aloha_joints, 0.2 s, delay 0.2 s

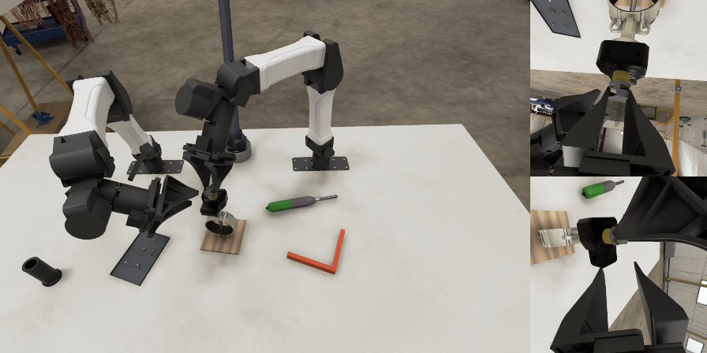R joints 16 23 69 73 35 17, 378 -58 229, -9 83 -55, -5 55 83, 40. L joints 55 7 83 50 111 25, 339 -16 219, 64 -28 -72, 38 93 -2, 23. Camera 752 130 717, -66 -3 -75, 0 100 -3
[0.952, 0.119, 1.446, 0.880, 1.942, 0.439, 0.31, 0.272, 0.410, 1.211, 1.276, 0.605, 0.303, 0.53]

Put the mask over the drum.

[0.948, 0.178, 1.388, 0.944, 1.929, 0.442, 0.25, 0.272, 0.410, 1.211, 1.276, 0.605, 0.303, 0.53]
